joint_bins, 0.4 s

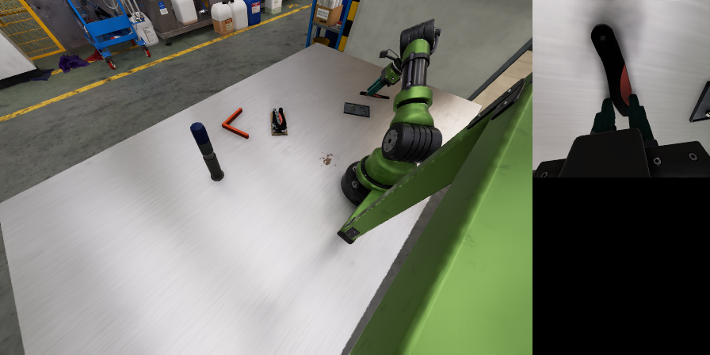R joints 56 66 -36 57 32 92 32, 259 -505 17, 38 18 -91, -41 91 0, 21. Camera 29 451 532, 38 -38 -84, -70 -71 0

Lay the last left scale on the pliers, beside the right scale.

100 93 127 170 107 118 101 44
